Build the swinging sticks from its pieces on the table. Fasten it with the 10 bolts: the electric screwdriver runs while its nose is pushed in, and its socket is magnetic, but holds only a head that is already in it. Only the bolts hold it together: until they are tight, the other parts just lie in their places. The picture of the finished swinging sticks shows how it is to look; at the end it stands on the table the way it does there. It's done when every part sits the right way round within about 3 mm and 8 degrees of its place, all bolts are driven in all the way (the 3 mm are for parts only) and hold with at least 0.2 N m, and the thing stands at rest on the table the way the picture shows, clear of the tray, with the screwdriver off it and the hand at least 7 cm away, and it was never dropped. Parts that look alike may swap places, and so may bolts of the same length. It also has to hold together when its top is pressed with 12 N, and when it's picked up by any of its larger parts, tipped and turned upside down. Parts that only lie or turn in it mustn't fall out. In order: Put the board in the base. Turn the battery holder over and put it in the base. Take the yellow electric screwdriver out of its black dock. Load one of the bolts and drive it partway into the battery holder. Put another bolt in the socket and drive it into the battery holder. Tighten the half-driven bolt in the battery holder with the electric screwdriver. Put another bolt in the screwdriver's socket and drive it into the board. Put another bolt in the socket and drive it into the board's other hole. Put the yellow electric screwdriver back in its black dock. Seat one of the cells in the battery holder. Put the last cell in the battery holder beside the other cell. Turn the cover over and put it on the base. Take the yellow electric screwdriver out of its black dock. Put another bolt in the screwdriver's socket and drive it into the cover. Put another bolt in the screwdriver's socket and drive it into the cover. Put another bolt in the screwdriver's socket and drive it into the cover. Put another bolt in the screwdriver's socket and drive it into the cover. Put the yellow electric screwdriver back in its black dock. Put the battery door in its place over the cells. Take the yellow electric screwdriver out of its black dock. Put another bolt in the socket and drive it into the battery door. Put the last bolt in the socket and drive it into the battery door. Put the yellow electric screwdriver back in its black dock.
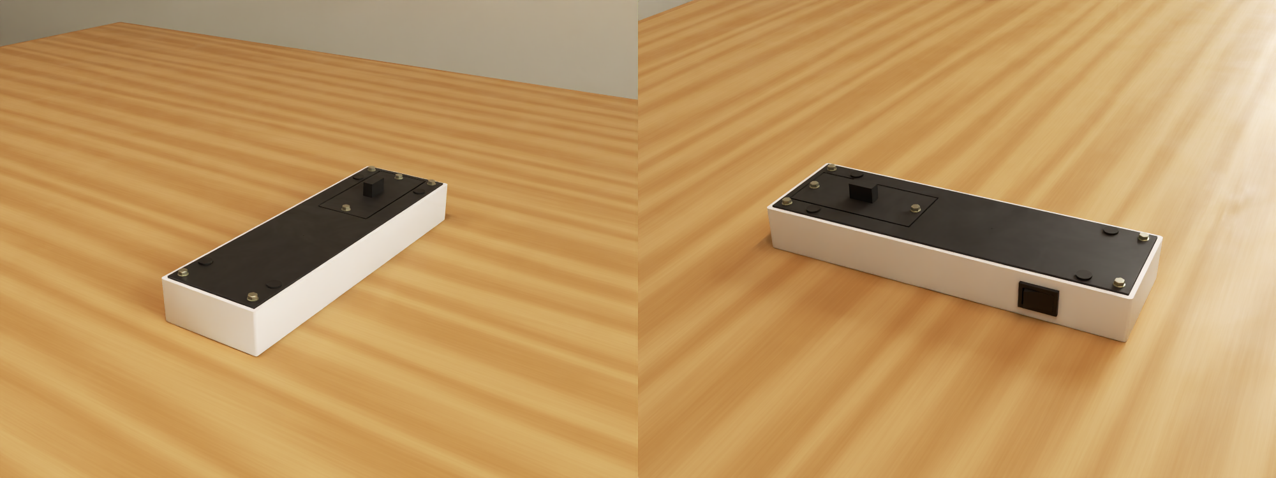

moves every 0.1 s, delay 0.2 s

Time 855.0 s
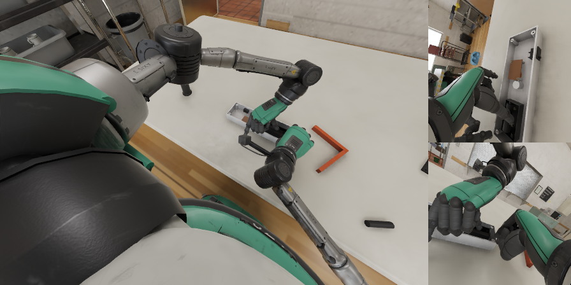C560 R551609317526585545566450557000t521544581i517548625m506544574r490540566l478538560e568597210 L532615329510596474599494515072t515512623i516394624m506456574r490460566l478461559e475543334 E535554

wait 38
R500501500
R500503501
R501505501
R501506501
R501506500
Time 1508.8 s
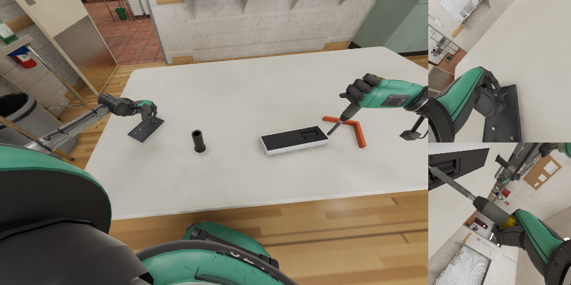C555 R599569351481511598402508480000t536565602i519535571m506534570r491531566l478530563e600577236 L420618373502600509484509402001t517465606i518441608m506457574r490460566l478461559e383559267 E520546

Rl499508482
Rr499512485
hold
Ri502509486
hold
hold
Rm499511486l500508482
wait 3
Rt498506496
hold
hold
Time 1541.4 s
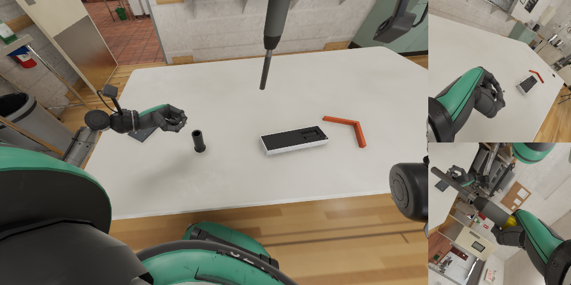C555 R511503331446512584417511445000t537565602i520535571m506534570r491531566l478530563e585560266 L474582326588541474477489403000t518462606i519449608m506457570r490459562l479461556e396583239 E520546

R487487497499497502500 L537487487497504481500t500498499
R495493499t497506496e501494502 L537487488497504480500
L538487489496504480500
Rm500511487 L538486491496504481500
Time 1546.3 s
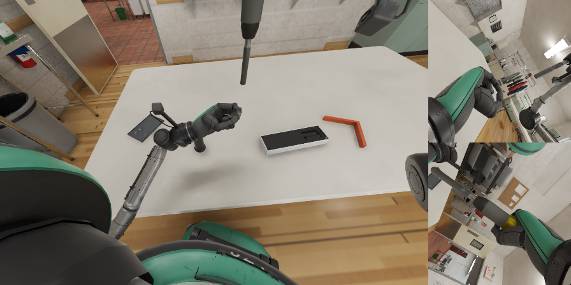C555 R504501330450511586414507449000t536565602i520535571m505534570r491531566l478530563e588555267 L513565316588474460459500409000t518462606i519449608m506457570r490459562l479461556e426600239 E520546

R506528501500514500500
R505523500499510500500m500511488
R503519500499507500500t498506497i501509487
R501512500
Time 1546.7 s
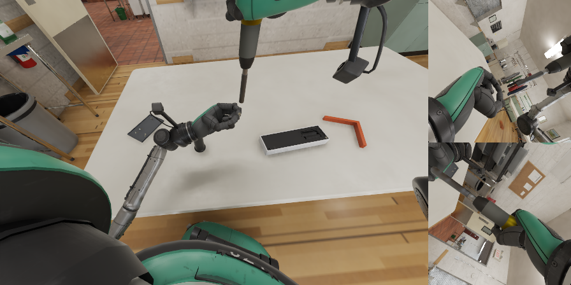C555 R507513332470510595405508469000t536565602i520535571m505534570r491531566l478530563e592562260 L513565316588474460459500409000t518462606i519449608m506457570r490459562l479461556e426600239 E520546

R500507500
R500502499 L500499499
hold
hold
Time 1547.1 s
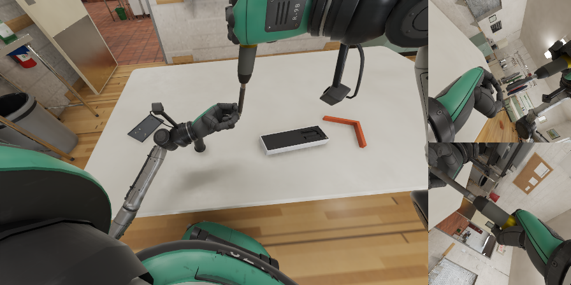C555 R508519332476510597403507475000t537565602i519535571m505534570r491531566l478530563e593565257 L513565316588474460459500409000t518462606i519449608m506457570r490459562l479461556e426600239 E520546

L500499500
hold
Rr498512486
hold
hold
Ri502509486
Rt497506496m500511487
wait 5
Rt497505497m499511487
hold
hold
hold
Rr499512486
Lt499498499
Rm500511487
hold
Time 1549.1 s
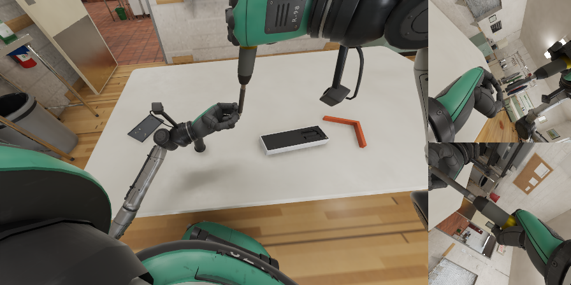C555 R508519332476510596403507475000t536565602i520535571m505534570r491531566l478530563e593565257 L513565316588474460459500409000t518462606i519449608m506457570r490459562l479461556e426600239 E520546

Rl499508482
hold
hold
Lt501499499
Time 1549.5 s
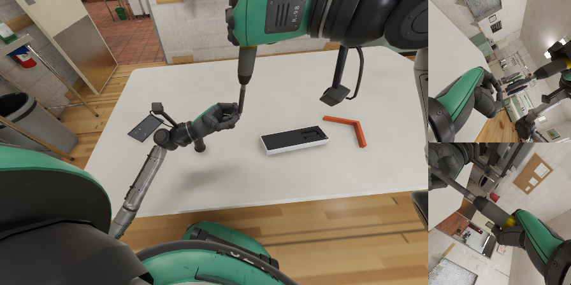C555 R508519332476510596403507475000t536565602i520535571m505534570r491531566l478530563e593565257 L513565316588474460459500409000t517461606i519449608m506457570r490459562l479461556e426600239 E520546

hold
hold
L500500499499500498500
Rl500509482 L500500499496500494500t500498499e506500494
R500500499t498504497 L501501498495500491500e506500492
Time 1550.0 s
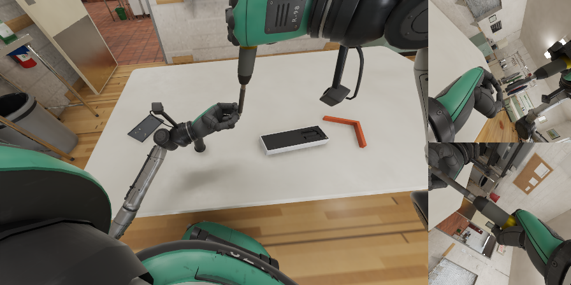C555 R508519332476510596403507475000t536565602i520535571m505534570r491531566l478530563e593565257 L513565316588474460459500409000t517462606i519449608m506457570r490459562l479461556e426600239 E520546

L501500498496500493500
hold
R500500500
L500500500
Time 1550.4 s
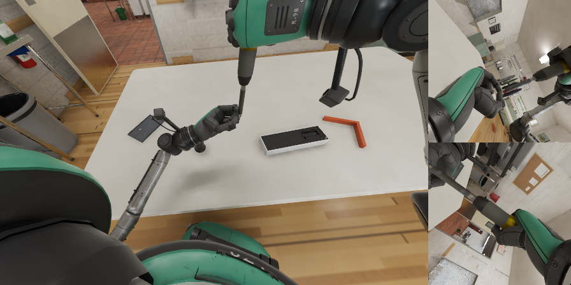C555 R508520332476510596403507475000t536565601i520535571m505534570r491531566l478530563e593566257 L513565316585465462459499409000t517462606i519449608m506457570r490459562l479461556e428601237 E520546

hold
R500500499
Rt498504498
R500501500
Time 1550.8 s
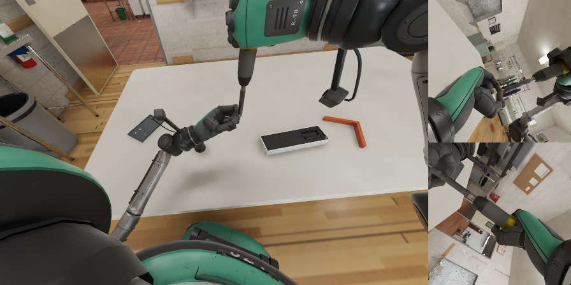C555 R508520332476510596403507475000t536565601i520535571m505534570r491531566l478530563e593566257 L513565316585464462459499409000t517462606i519449608m506457570r490459562l479461556e428601237 E520546

hold
R500501499
hold
R500500499r498512487
